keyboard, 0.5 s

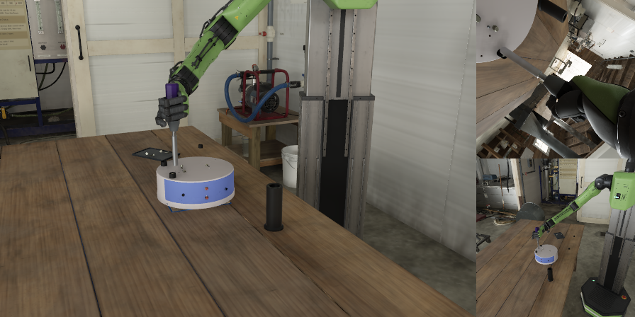R -209 248 1112, -68 13 -72, 74 14 -66, 0, tips 36 65 102, 20 37 69, 6 37 68, -9 33 65. Base. Camera 508, 0 31 95, 100 1 0

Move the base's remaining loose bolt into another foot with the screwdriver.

> d22 f2 w30 q8 l1
